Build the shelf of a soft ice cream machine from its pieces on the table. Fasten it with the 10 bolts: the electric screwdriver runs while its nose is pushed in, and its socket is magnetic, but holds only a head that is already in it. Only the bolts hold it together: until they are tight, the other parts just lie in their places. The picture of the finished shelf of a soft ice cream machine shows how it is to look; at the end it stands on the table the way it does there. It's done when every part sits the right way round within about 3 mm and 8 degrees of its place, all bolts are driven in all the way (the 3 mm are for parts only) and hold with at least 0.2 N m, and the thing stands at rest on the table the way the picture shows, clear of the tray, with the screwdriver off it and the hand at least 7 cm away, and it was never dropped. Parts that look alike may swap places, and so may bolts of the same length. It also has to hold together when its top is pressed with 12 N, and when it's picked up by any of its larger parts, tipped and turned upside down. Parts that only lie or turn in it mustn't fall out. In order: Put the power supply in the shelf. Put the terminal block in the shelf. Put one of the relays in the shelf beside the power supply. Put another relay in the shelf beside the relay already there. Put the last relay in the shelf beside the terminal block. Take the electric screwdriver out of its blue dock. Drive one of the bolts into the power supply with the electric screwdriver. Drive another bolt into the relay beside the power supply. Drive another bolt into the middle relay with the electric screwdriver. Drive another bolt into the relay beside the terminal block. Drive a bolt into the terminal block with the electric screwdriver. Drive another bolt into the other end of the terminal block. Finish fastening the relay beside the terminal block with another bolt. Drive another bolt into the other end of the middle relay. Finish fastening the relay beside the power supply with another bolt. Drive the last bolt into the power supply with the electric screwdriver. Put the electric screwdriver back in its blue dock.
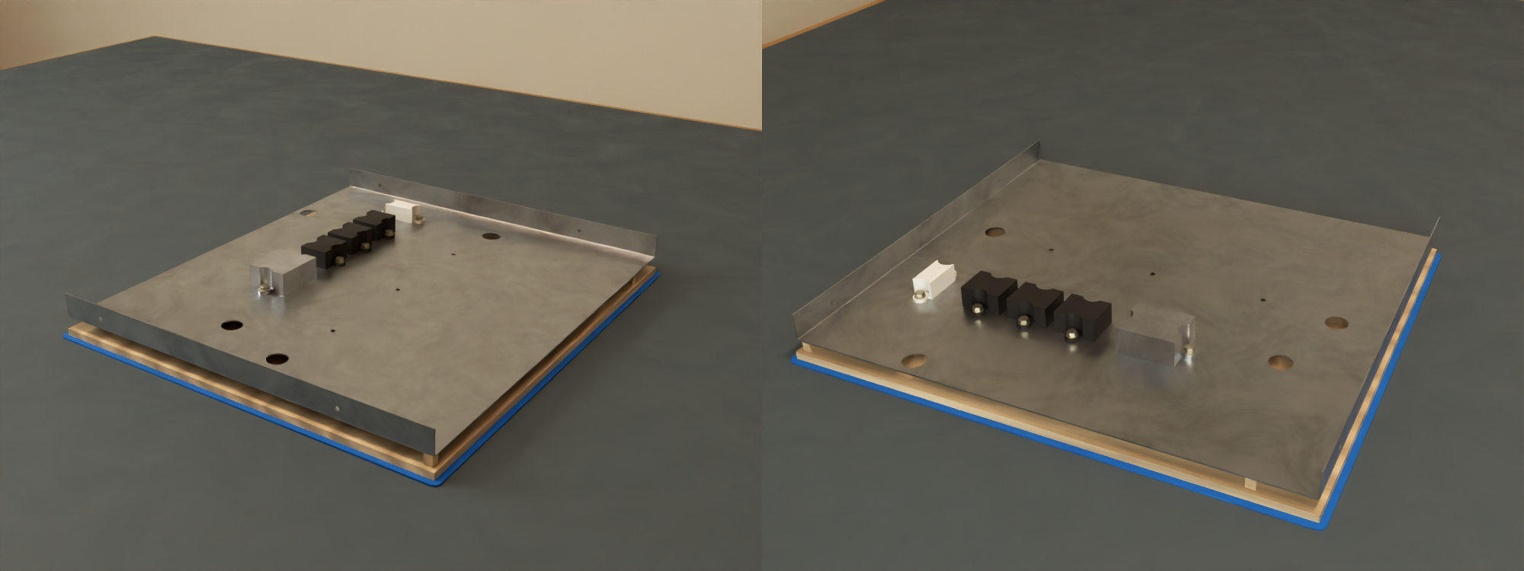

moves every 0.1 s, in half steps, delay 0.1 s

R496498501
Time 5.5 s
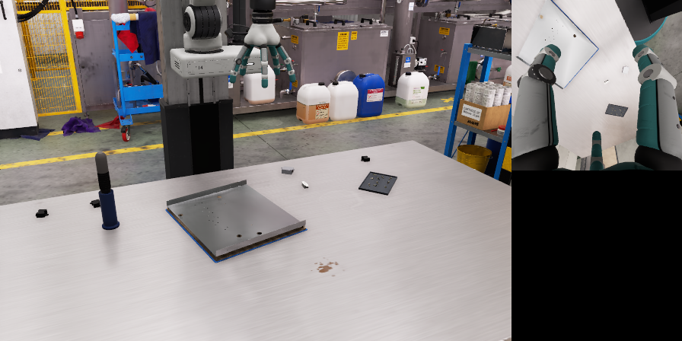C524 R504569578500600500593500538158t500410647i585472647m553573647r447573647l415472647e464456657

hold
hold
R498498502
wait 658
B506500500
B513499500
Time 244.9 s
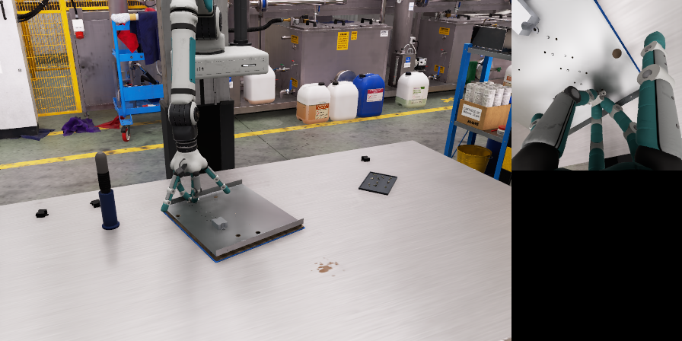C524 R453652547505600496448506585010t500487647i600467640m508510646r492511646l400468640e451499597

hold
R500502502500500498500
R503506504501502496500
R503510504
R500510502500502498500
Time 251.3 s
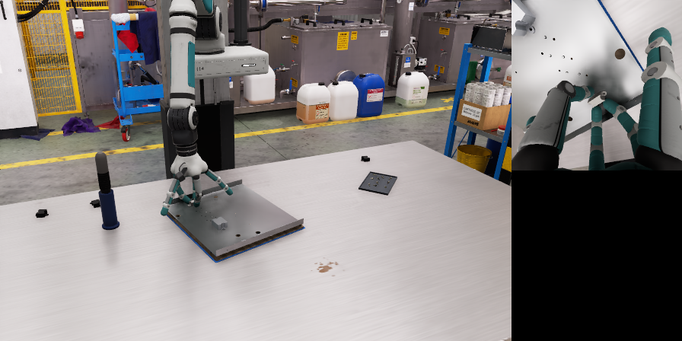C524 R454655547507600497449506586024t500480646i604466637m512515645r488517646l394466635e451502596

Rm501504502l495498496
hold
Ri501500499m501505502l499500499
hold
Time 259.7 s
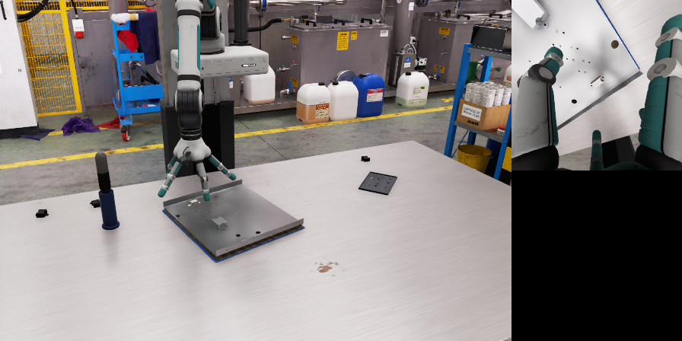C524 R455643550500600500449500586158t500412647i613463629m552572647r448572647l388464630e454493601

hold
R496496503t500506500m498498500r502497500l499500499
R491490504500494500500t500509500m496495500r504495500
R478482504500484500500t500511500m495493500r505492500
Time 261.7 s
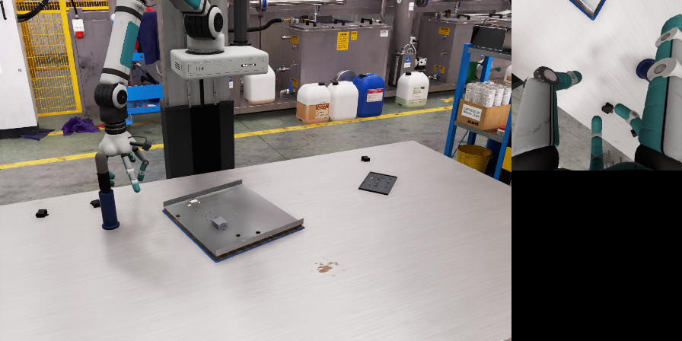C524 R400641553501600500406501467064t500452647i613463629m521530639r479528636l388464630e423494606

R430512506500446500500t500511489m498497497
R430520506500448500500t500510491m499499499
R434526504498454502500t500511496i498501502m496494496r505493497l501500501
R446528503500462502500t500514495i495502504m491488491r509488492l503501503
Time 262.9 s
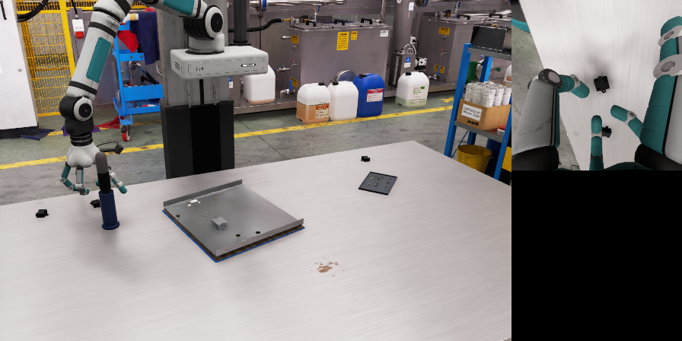C524 R375649554501600500441501419046t500469633i612464629m518525633r482525633l389464631e409506607

Rl497499497
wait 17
R506500501
R516508499498500500500
R524520496
R525530492
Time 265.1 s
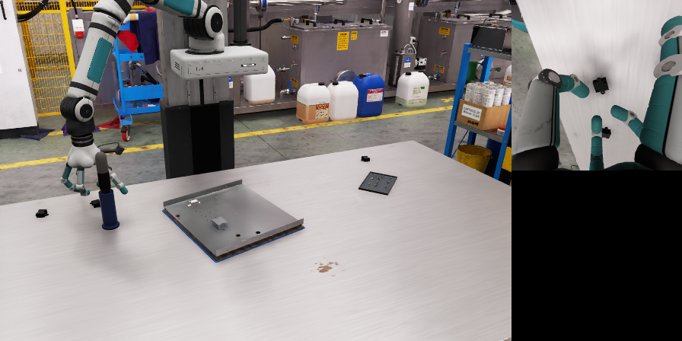C524 R377651554500600500441500419046t500469633i612464629m518525633r482525633l389464631e410507606

R520536488
R513536494
R508530497
R504526499
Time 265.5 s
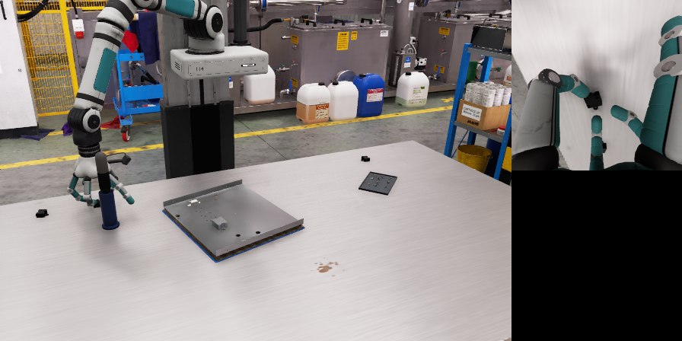C524 R381658552500600500441500419046t500469633i612464629m518525633r482525633l389464631e411512603

R502520500
R498510500
R496502499
R493500497
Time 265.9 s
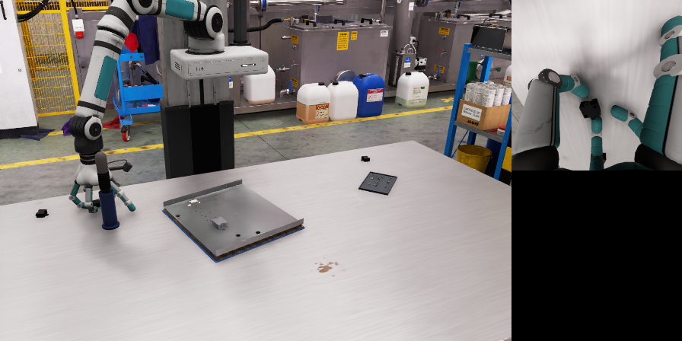C524 R381663551500600500441500419046t500469633i612464629m518525633r482525633l389464631e410516602

R493498495
R493494497
R494490499
R494486499
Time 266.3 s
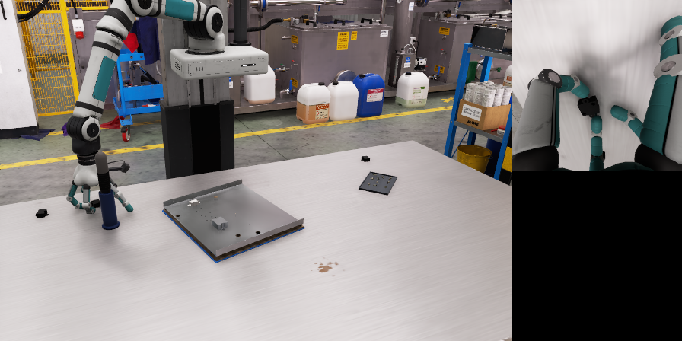C524 R380662550500600500441500419046t500469633i612464629m518525633r482525633l389464631e410517602

R491484497
R491484495
R489484494
R487482494
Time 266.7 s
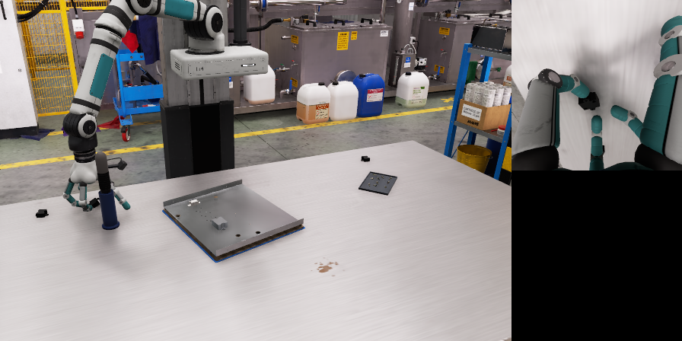C524 R378660549500600500441500419046t500469633i612464629m518525633r482525633l389464631e409516602

R485484495
R484486491
R484488489
R481488487
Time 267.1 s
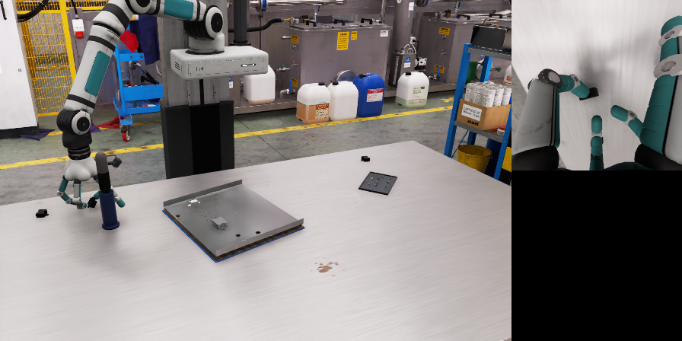C524 R374657547500600500441500419046t500469633i612464629m518525633r482525633l389464631e408516603

R479490487
R481494487
R484496489
R484500491
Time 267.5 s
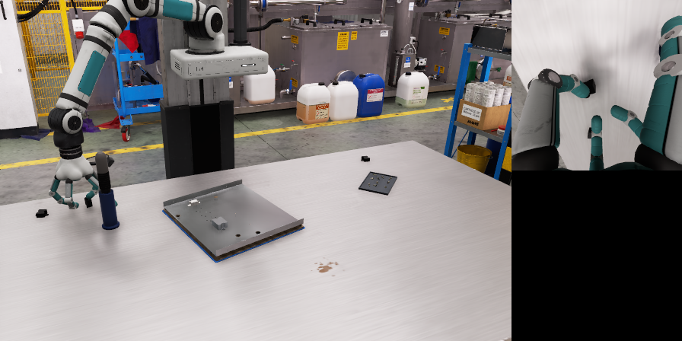C524 R370655544501600500441500419046t500469633i612464629m518525633r482525633l389464631e407518603

R484500491
R486494490
R489486494
R489476498
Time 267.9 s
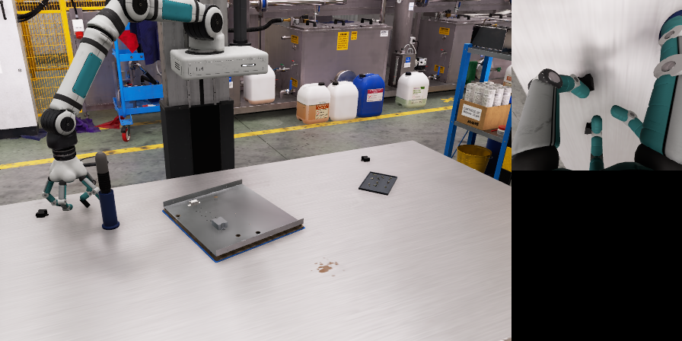C524 R366655541501600500441500419046t500469633i612464629m518525633r482525633l389464631e406521603

R493470505
R499472518
R503476530
R504478534
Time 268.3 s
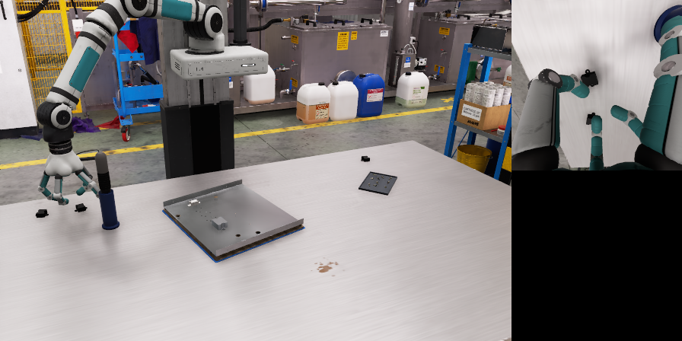C524 R365650543500600500441500419046t500469633i612464629m518525633r482525633l389464631e406515605

R503482528
R503490516
hold
hold
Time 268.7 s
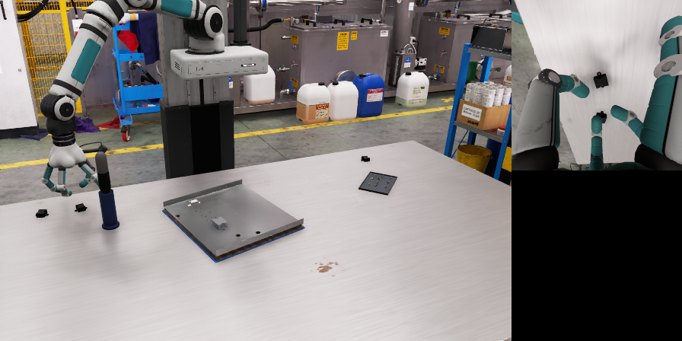C524 R366647548500600499441500419046t500469633i612464629m518525633r482525633l389464631e406511606

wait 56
Rt500498502m501501502r499501502
Rt500487510m508510510r492511510
Rt500467516m520527516r480527516
Rt500451511m528538512r472538512
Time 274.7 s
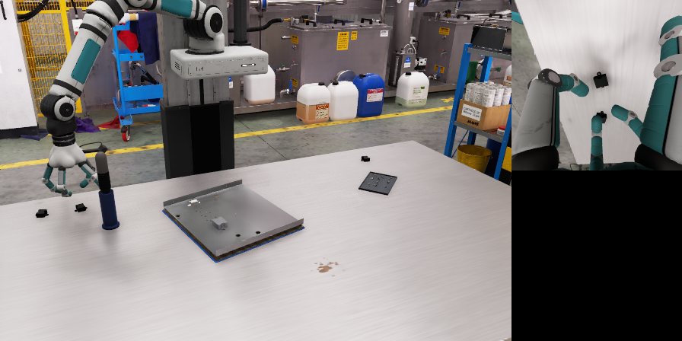C524 R366647547500600500441500419053t500465637i612464629m520528636r480528636l389464631e406512606

Rt500460504m525534504r475534504
Rt500473497m515521498r485521498
Rt500488498m508511498r492511498
hold
